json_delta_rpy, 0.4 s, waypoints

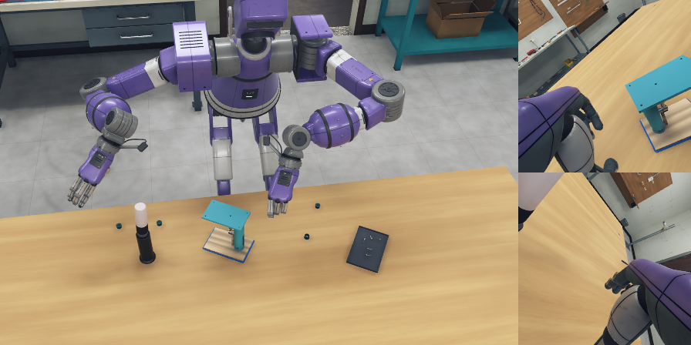R 391 -513 188, -18 -38 -91, 88 -48 3, 96, tips 15 -12 123, 21 105 125, 4 106 125, -13 106 122. L 510 -3 149, 1 -7 -100, -91 41 -4, 27, tips 16 -14 111, 17 -70 107, 6 -43 74, -10 -41 66. Base. Camera 1502 -246 1362, -68 13 -72, 17 99 3

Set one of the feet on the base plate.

{"right": {"position": {"x": 0.0, "y": 0.1, "z": -0.2}, "thumb": {"thumb_x": -0.1, "thumb_y": 0.0, "thumb_z": 0.0}, "index": {"index_x": 0.1, "index_y": 1.3, "index_z": -0.2}, "middle": {"middle_x": 0.0, "middle_y": -0.4, "middle_z": -0.2}, "ring": {"ring_x": 0.0, "ring_y": 0.2, "ring_z": 0.0}}, "left": {"position": {"x": 3.2, "y": 70.7, "z": -28.2}, "rotation": {"roll": 1.7, "pitch": -0.6, "yaw": 4.6}, "grip": 0.16, "thumb": {"thumb_x": 0.7, "thumb_y": -8.4, "thumb_z": -5.8}, "index": {"index_x": 1.1, "index_y": 7.7, "index_z": -1.8}, "middle": {"middle_x": 0.0, "middle_y": 0.1, "middle_z": -1.1}, "ring": {"ring_x": 0.0, "ring_y": 0.0, "ring_z": -1.0}}, "base": {"forward": 0.1, "left": -0.2, "turn_left": 0.0}}
